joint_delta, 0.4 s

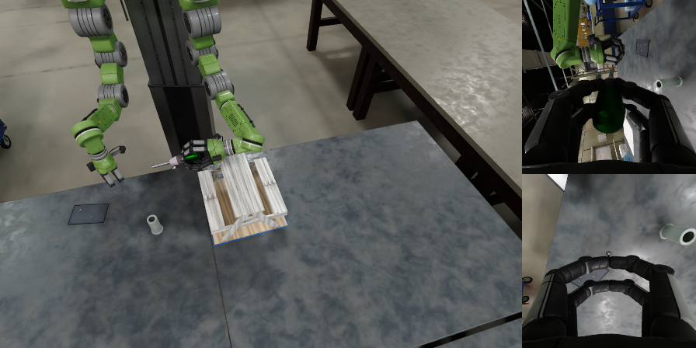R joints -6 -15 56 70 123 143 84, 475 -164 944, 1 -2 -100, 71 70 0, 0, tips 19 -6 130, 18 7 130, -18 5 129, -18 -5 129. L joints 28 -24 78 35 131 -138 -50, 468 135 1069, 15 -97 -18, 11 20 -97, 8, tips 20 11 142, 18 -13 143, -18 -10 142, -18 13 143. Torso joints 799. Base. Camera 1208 404 1909, -62 1 -78, 0 100 0

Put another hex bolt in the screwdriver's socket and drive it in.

R441485556500421605749501t499514489i500476480m500479483r500522483 L442650309364575480440492t498485492i500528485m500524485r500472484 T502 B500500500
